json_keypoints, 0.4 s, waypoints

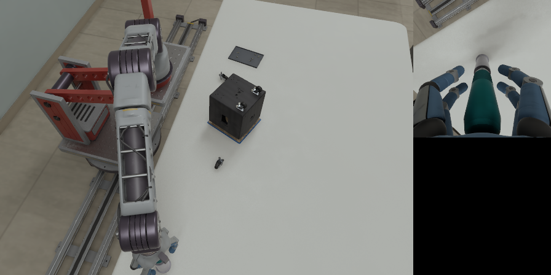R 596 -685 134, 0 0 -100, 39 92 0, 60, tips 19 -39 147, 18 37 147, -18 37 147, -18 -37 147. Base. Camera 773 -812 1001, -15 52 -84, 96 28 0
{"arm": {"points": [596.6, -685.2, 254.2, 580.3, -722.3, 134.3, 612.0, -648.3, 134.1], "thumb": [18.5, -39.4, 146.7], "index": [18.4, 37.1, 146.7], "middle": [-18.4, 36.8, 146.7], "ring": [-18.4, -37.1, 146.6]}, "base": [0.0, 0.0, 0.000]}

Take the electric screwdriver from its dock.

{"arm": {"points": [596.6, -685.1, 254.9, 581.4, -719.9, 135.0, 611.1, -651.0, 134.7], "thumb": [18.5, -35.6, 146.6], "index": [18.4, 36.0, 146.8], "middle": [-18.4, 35.7, 146.7], "ring": [-18.4, -35.6, 146.6]}, "base": [0.0, 0.2, 0.000]}
